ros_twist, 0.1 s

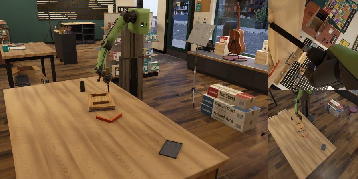R 456 -562 160, 81 -59 -5, 59 81 -3, 0, tips 35 65 102, 20 39 66, 6 38 66, -9 36 60. Base. Camera 2155 -1274 750, -81 47 -34, 50 87 1

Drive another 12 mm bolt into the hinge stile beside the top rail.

twist: {linear: {x: 0.000, y: 0.000, z: 0.000}, angular: {x: 0.00, y: 0.00, z: 0.00}}
gripper: {position: 0.000}
thumb: {thumb_x: 0.000, thumb_y: 0.000, thumb_z: 0.000}
index: {index_x: 0.000, index_y: 0.000, index_z: 0.000}
middle: {middle_x: 0.000, middle_y: 0.000, middle_z: 0.000}
ring: {ring_x: 0.000, ring_y: 0.000, ring_z: 0.000}
cmd_vel: {linear: {x: 0.000, y: 0.000}, angular: {z: 0.00}}
